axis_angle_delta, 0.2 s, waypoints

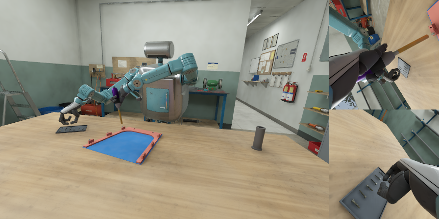R 658 -318 30, 6 6 -100, 82 -58 1, 0, tips 18 37 106, 18 57 108, 6 43 74. L 556 -116 168, 72 -49 -50, 65 72 23, 0, tips 66 -96 79, 21 -30 75, 5 -27 62. Base. Camera 1193 523 353, -89 -39 -24, -41 91 4

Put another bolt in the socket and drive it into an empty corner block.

right position: 0.0 0.1 -0.1; thumb: 0.0 0.1 0.0; index: 0.0 0.0 0.0; middle: 0.0 0.0 0.0
left position: -0.1 0.0 0.1; rotation: 0.62 0.78 0.01 0.2; gripper: 0.0; thumb: -0.1 0.0 0.1; index: 0.0 0.0 -0.8; middle: 0.0 -0.5 -0.5
base: 0.0 0.0 0.0
